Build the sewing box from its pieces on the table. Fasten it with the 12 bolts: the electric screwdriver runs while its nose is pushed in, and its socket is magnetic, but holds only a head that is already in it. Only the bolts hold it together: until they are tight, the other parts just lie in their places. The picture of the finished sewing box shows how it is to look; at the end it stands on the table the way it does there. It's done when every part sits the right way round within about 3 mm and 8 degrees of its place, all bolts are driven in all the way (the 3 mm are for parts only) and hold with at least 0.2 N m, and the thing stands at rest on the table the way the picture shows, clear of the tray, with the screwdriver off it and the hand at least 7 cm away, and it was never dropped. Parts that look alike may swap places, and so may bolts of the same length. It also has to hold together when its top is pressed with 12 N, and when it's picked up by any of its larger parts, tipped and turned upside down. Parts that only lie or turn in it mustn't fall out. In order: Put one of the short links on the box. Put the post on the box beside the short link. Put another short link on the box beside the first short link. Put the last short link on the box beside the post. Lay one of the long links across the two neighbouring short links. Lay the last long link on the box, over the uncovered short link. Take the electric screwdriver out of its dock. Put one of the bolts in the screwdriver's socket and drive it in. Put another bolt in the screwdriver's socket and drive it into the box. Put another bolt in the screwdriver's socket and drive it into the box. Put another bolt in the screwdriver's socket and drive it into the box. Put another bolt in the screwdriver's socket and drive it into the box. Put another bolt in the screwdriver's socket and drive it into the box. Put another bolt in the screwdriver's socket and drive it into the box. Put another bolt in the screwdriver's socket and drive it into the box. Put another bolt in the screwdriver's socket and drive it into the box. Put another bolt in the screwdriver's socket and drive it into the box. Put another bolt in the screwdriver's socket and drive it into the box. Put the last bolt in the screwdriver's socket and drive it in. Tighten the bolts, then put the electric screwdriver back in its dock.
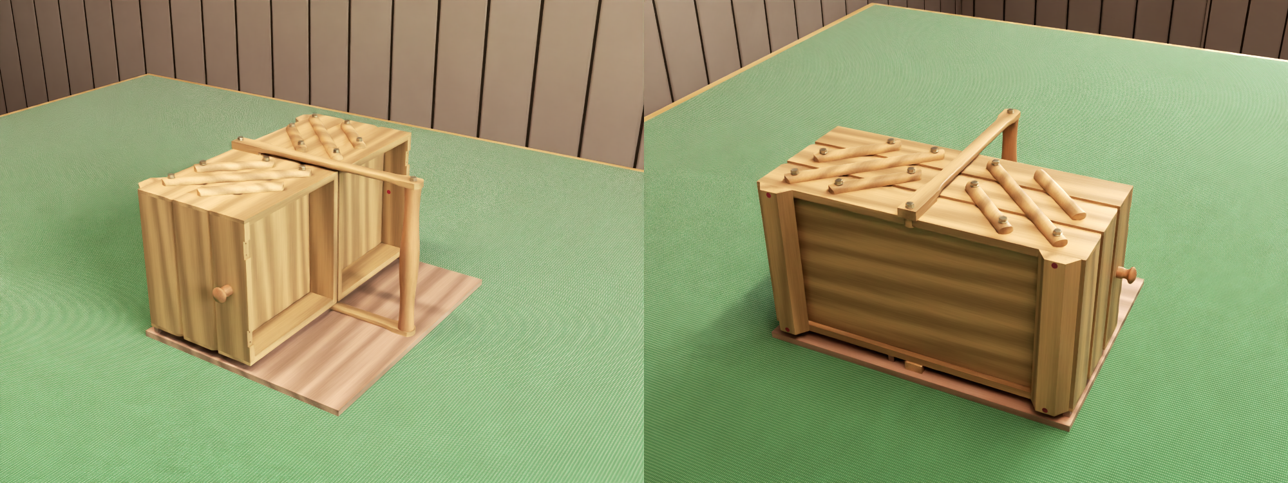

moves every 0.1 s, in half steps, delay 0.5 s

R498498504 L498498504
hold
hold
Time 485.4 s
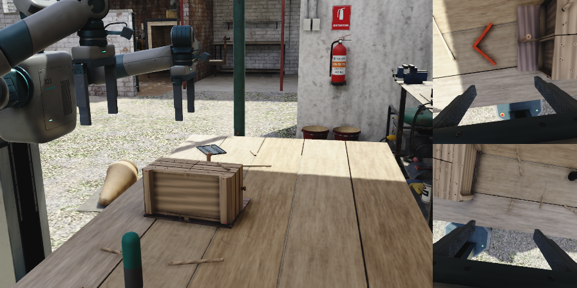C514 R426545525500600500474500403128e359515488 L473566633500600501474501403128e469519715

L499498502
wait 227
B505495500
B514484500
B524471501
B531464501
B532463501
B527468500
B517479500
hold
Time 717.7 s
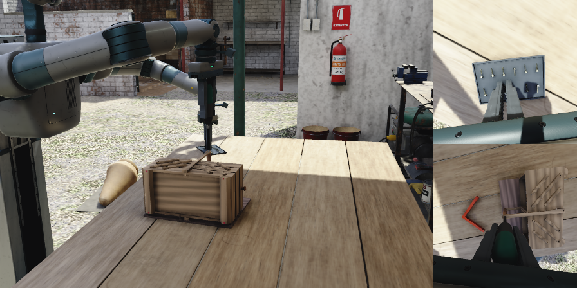C514 R492562606500600500443500418033e443500536 L493630749499600501536501407007e419534781

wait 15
Re505524503
Re505524503
hold
hold
hold
hold
hold
hold
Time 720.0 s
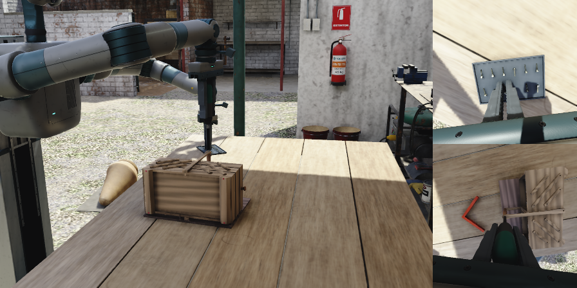C514 R492562606500600500443500418033e443501536 L493630749499600501536501407007e419534781

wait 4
R497498496
hold
R497496496
R497496496500500500500
hold
R498496499
hold
hold
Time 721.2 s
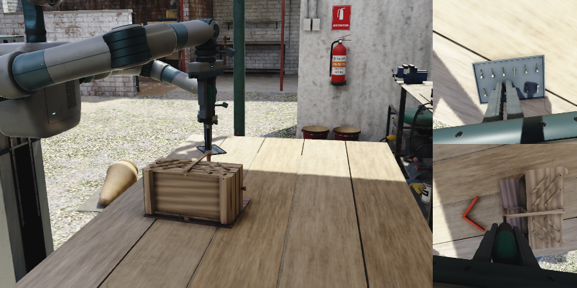C514 R492562605500600500443500418033e443502535 L493630749499600501536501407007e419534781

hold
hold
hold
hold
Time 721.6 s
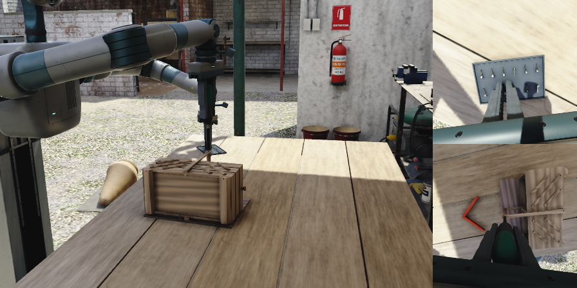C514 R492562605500600501443500418033e443502536 L493630749499600501536501407007e419534781

Re505522504
hold
R496498498
R496500498
hold
R496504498
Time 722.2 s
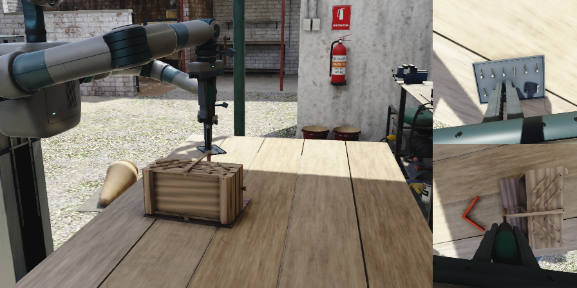C514 R492562605500600500443500418033e443502536 L493630749499600501536501407007e419534781

hold
hold
hold
hold
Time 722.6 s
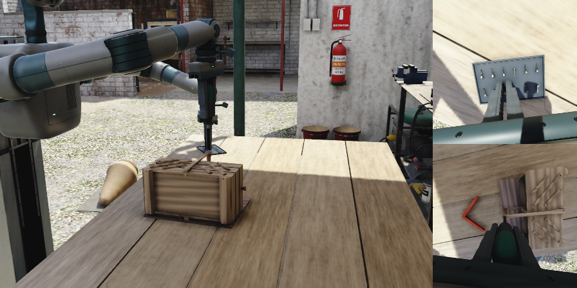C514 R492562605500600500443500418033e444504536 L493630749499600500536501407007e419535781

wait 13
R498504499
R498506499
hold
R496506498
hold
hold
hold
hold
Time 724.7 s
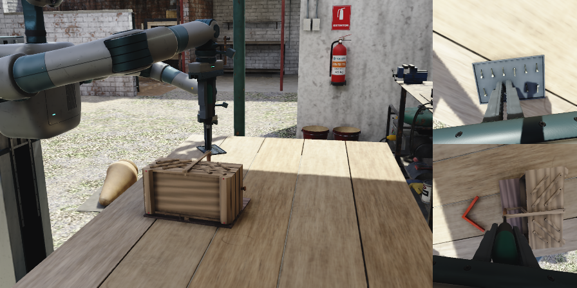C514 R492562606500600500443500418033e444505536 L493630749500600501536501407007e419535781

hold
hold
R498506499e505518504
hold
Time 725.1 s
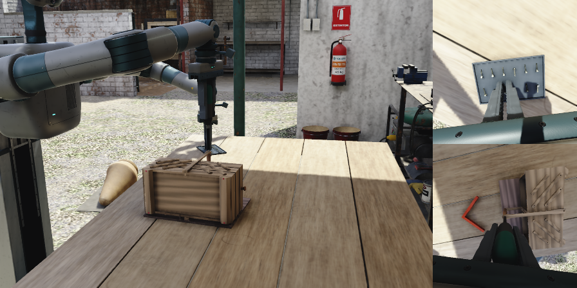C514 R492562606500600500443500418033e444505536 L493630749500600501536501407007e419535781

hold
R498506499
hold
hold
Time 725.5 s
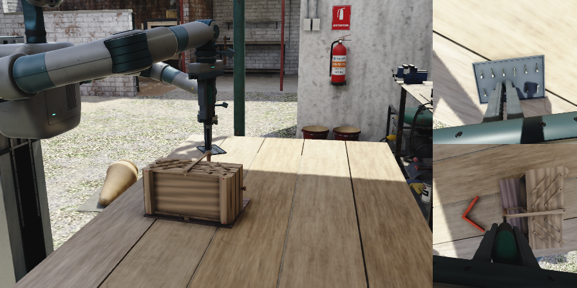C514 R492562606500600500443500418033e444505536 L493630749500600500536501407007e419535781

hold
R496506498
hold
hold
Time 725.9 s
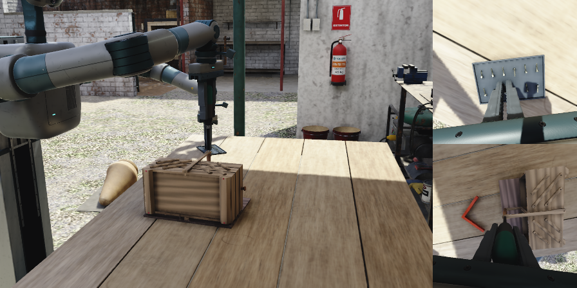C514 R492563606500600500443500418033e444507536 L493630749500600501536501407007e419535781

hold
R498506499
hold
hold
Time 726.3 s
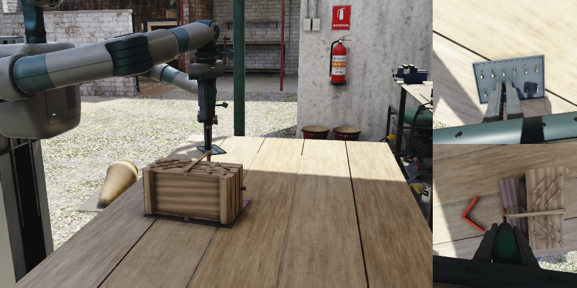C514 R492563606500600500443500418033e444507536 L493630749500600500536501407007e419535781

R496506498
hold
hold
R496506498
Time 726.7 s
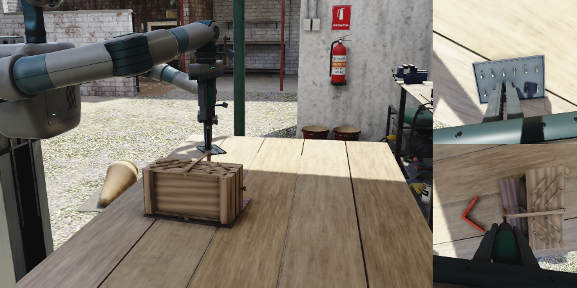C514 R492563606500600500443500418033e444507536 L493630749500600501536501407007e419535781

hold
R498506499
hold
L498500499
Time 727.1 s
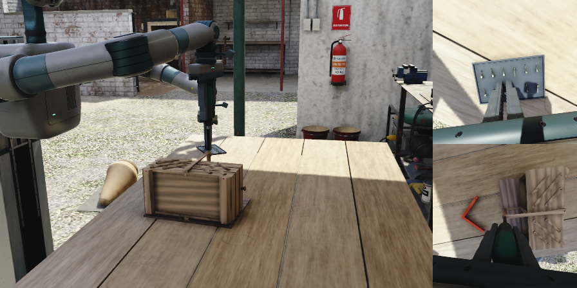C514 R492563606500600500443500418033e444507536 L493630749500600500536501407007e419535781

R496508498 L498500499500500500493
hold
hold
hold
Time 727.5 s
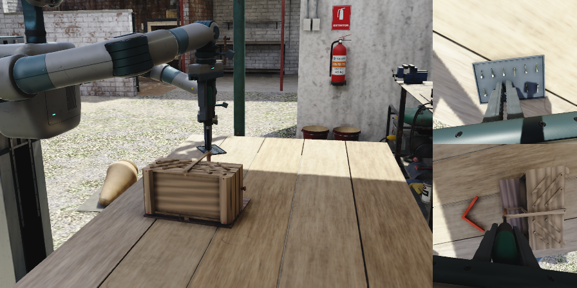C514 R492563606500600500443500418033e444507536 L493630749500600500536501407007e419535781

hold
hold
hold
R498506499
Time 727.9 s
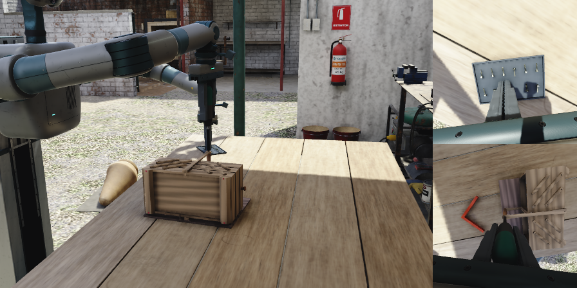C514 R492564606500600500443501418033e444507536 L493630749499600500536501407002e419535781

R498508499
hold
hold
hold
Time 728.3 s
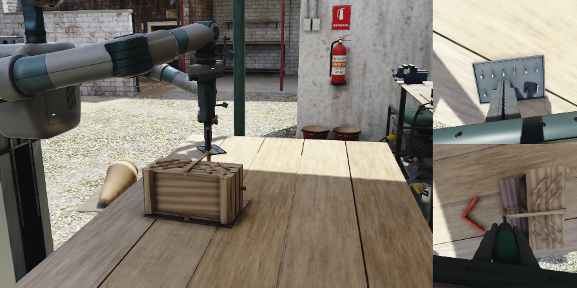C514 R492564606500600500443500418033e444507536 L493630749499600500536500407002e419535781

hold
hold
hold
hold
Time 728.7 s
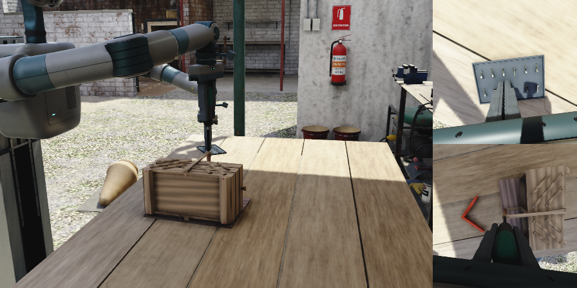C514 R492564606500600500443500418033e444507536 L493630749499600500536500407002e419535781

hold
R496508498
hold
L498492499
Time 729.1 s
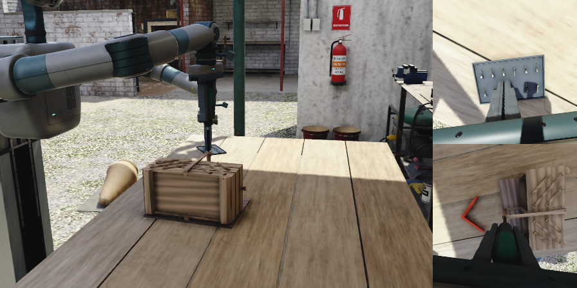C514 R492564606500600500443500418033e444507536 L493630749499600500536501407002e419535781

L499470497
L498442490497498501500
L498412472492494503500
L498398448482488505500
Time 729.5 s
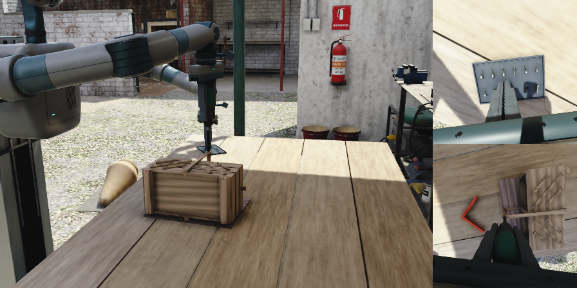C514 R492564606500600500443500418033e444507536 L493630749499600500536500407002e419535781

L497406414471482508500
L497422387463476513500
L497444365455472518500
L495458355454470522500
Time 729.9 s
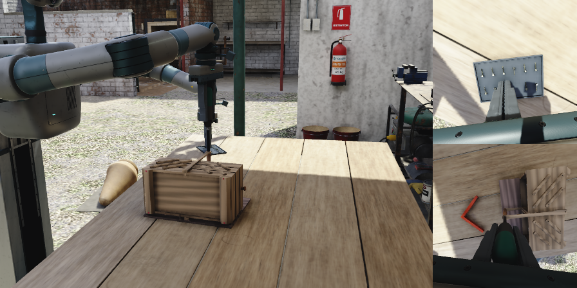C514 R492564606500600500443500418033e444507536 L493623748499600499537500407002e418533782

L496466352450470525500
L496468349452470526500
L495468351451470527500e538522476
L495466351452470530500
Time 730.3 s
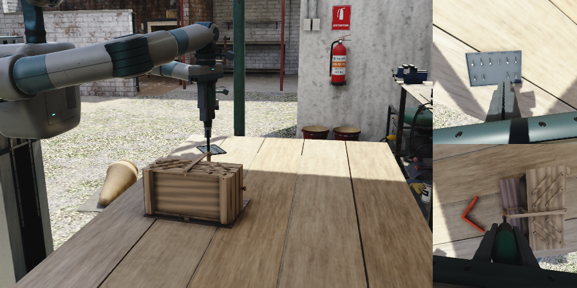C514 R492564606500600500443501418033e444507535 L492611736496599485546488412002e419532781

L496466353451472532500
R498508499 L497466354453474533500
L498466352454476535500
L500464353456478536500e544542464
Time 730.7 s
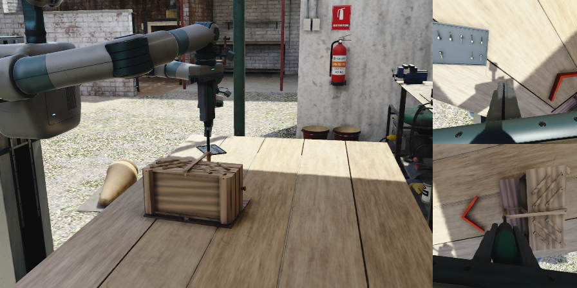C514 R492564606500600500443500418033e444507535 L492606712488590458563474426002e425536777

L497464354455478538500
L497464354454480540500
L497464356456482541500
L497464356455486543500
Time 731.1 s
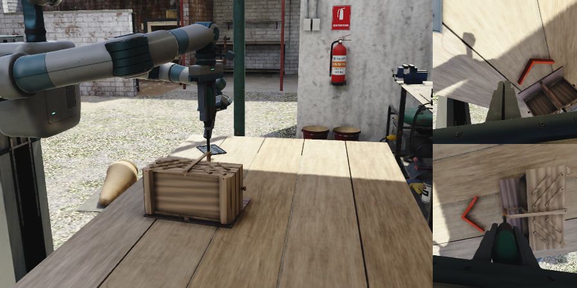C514 R492564606500600500443500418033e444507536 L492601688481573434578470445002e431541773

L497464359457488543500e545568440
L495464360458490542500
L493466363461492539500
L490472373468494533500
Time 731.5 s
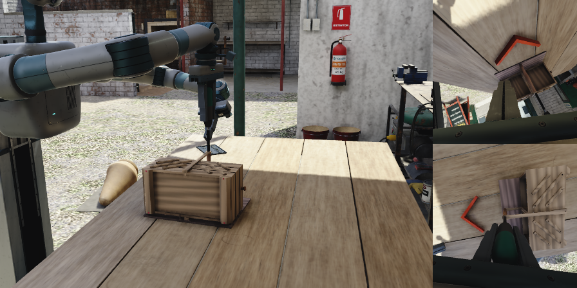C514 R492564606500600500443500418033e444507536 L491595665477550417589477461002e438549767

L489480395478496523500
L487490422487498514500
L489494455
L493498479
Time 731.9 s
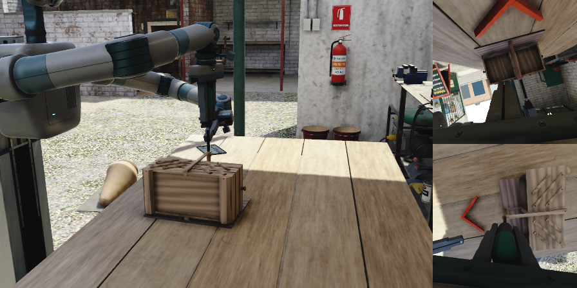C514 R492564606500600500443500418033e444507536 L491590642473523406595491471002e445560757

hold
hold
hold
hold
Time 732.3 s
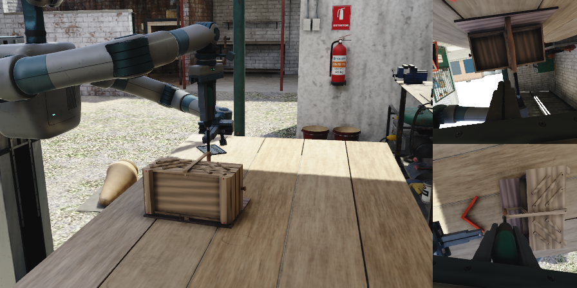C514 R492564606500600500443500418033e444507536 L489587625473507404596500473002e448567749

hold
hold
hold
hold
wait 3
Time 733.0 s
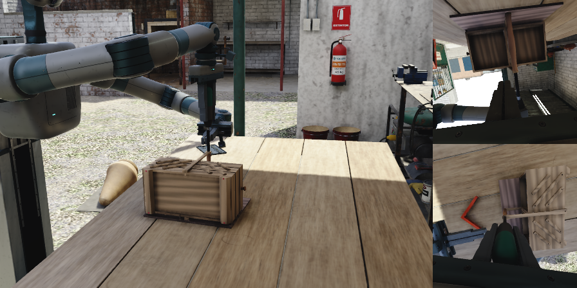C514 R492564606500600500443500418033e444507536 L489587624473507404596500473002e449568749

hold
hold
hold
hold
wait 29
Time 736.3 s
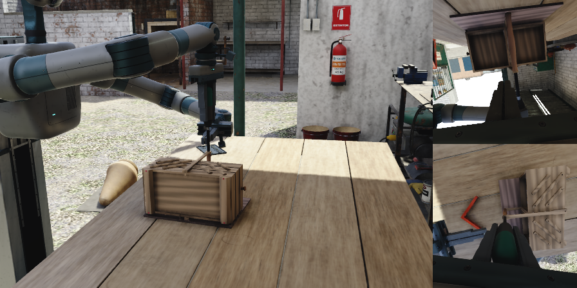C514 R492564606500600500443500418033e444507536 L489587624473507404596500473002e449568749

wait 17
R496498498
R496478498
R496458509
R491442538
R485430568 L496496498
R481436593
R481452595
R485482573
